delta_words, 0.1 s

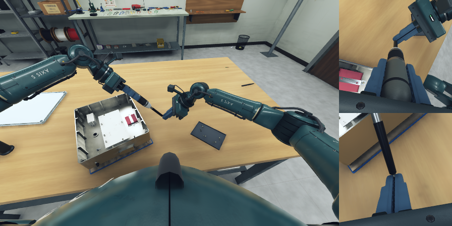R -19 452 384, -66 75 0, 0 0 100, 2. L -139 325 382, 64 77 1, 50 -41 -76, 29. Base. Head 0 48. Camera 524, 0 74 67, 100 0 0

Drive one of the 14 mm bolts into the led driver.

R tipaway 0 close 2 L left 1 down 2 near 1 tipaway 0 close 14 B500500500
